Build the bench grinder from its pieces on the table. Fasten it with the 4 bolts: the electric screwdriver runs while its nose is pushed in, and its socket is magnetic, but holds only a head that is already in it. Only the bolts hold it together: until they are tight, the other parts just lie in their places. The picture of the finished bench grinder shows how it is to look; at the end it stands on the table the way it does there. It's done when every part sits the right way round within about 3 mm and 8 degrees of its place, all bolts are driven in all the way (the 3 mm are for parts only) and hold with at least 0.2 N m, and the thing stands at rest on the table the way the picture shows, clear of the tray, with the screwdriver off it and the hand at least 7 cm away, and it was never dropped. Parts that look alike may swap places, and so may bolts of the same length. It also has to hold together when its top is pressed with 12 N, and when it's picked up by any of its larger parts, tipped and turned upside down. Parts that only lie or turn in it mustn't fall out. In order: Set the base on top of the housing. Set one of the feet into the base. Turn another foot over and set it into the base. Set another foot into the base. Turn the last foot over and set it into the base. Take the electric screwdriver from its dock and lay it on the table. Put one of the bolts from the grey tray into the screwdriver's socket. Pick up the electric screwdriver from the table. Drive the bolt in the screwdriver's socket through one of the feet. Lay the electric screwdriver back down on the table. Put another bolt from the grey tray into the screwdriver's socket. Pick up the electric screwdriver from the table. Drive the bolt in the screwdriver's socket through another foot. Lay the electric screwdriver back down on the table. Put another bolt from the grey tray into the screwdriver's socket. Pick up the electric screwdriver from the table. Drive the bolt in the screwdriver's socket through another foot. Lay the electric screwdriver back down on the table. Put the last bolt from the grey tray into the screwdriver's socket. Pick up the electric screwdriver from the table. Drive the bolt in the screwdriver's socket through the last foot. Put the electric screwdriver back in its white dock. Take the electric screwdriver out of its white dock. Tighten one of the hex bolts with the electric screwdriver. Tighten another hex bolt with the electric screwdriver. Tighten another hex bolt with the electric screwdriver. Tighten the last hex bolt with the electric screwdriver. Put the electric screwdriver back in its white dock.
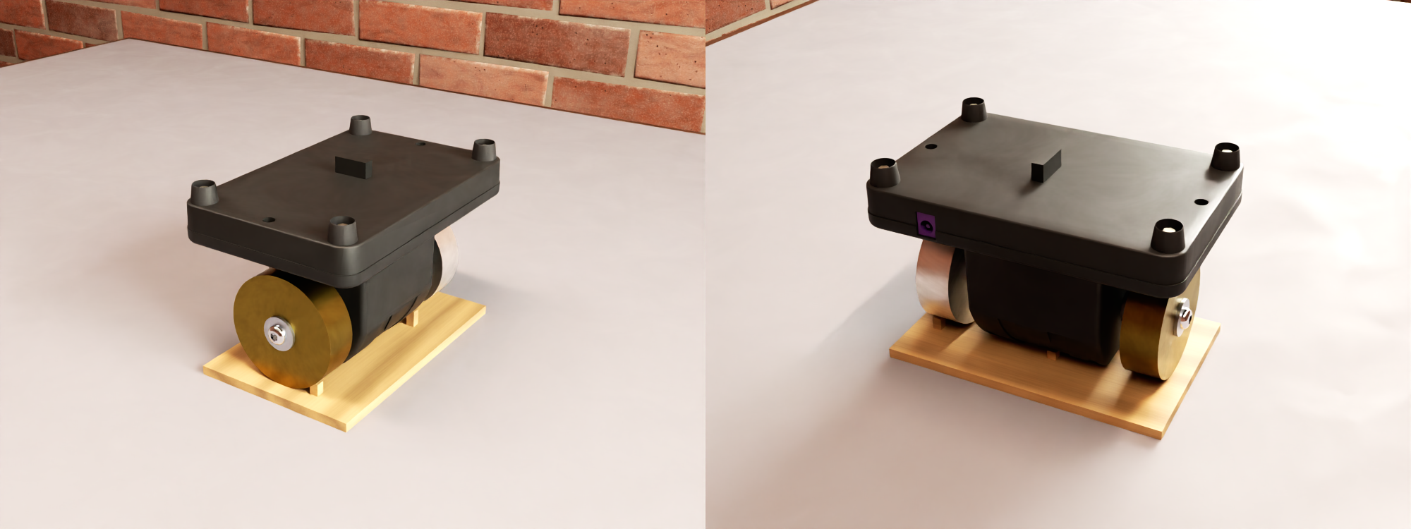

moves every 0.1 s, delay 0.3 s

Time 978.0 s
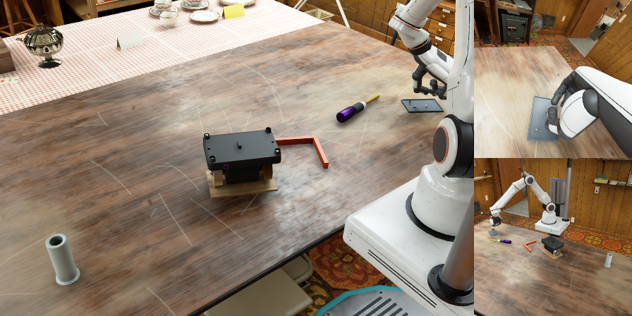C537 R654681574500598520596505472000t524553655i526582657m509561605r486557593l470556585e616556483

R500519500
R500514499
R500507499500500500500
R500504499
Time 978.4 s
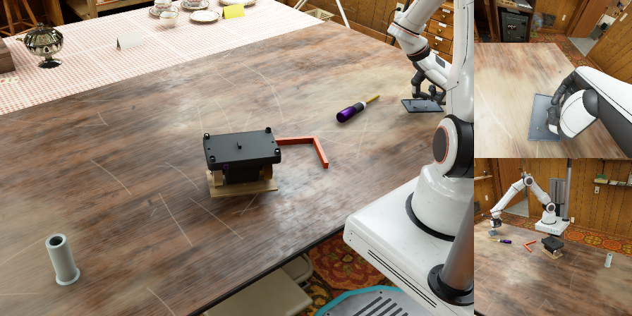C537 R654687574500598520596505472000t524553655i526582657m509561605r486557593l470556585e616558486

hold
R500500499i500499500
hold
hold
